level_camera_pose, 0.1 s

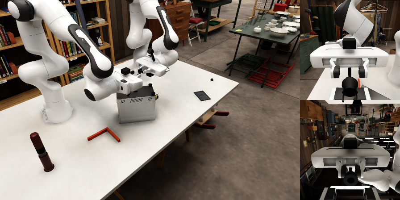R -77 517 960, 70 0 72, -72 0 70, 38. L -40 518 999, -70 0 -71, -71 1 70, 17. Camera 847, 0 58 81, 100 0 0
R481629490570500572428500570038 L490629500430500429429501570017

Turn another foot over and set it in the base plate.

R483629492 L490629500430500429429501570015
